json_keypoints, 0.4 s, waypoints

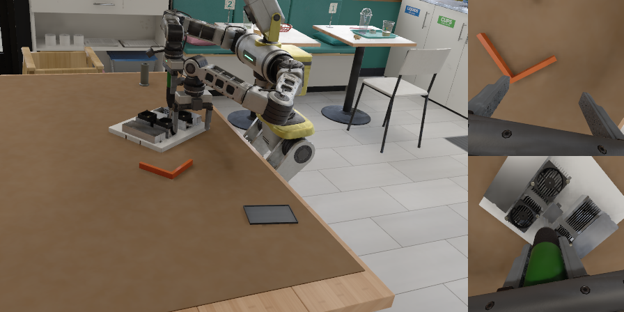R 405 -29 184, 1 0 -100, 0 -100 0, 37. L 420 260 152, 0 0 -100, -100 -1 0, 100. Base. Camera 946 1704 818, -39 -81 -44, -92 38 11
{"right": {"points": [404.7, -29.3, 303.6, 405.3, -0.7, 183.7, 405.3, -57.6, 183.6]}, "left": {"points": [420.2, 260.0, 272.5, 360.4, 259.3, 152.5, 480.0, 260.0, 152.4]}, "base": [0.0, 0.0, 0.000]}

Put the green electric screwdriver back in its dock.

{"right": {"points": [404.4, -31.4, 351.6, 405.0, -21.1, 231.7, 404.8, -41.1, 231.6]}, "left": {"points": [419.8, 260.0, 272.8, 360.1, 259.2, 152.8, 479.7, 259.9, 152.9]}, "base": [-0.1, 0.0, 0.000]}
